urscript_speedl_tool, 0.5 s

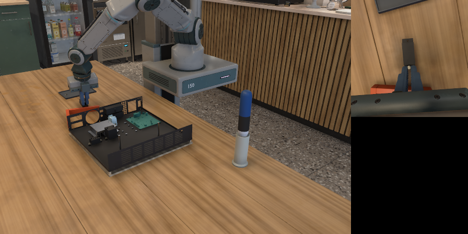R -378 515 1220, -10 97 24, 88 -2 47, 6. Base. Camera 1304, 0 43 90, 100 0 0

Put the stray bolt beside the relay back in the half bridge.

speedl(in_tool([-0.003, 0.001, 0.009, 0.00, 0.00, 0.00]), a=5)
rq_move(254)
set_base([0.000, 0.000, 0.000])
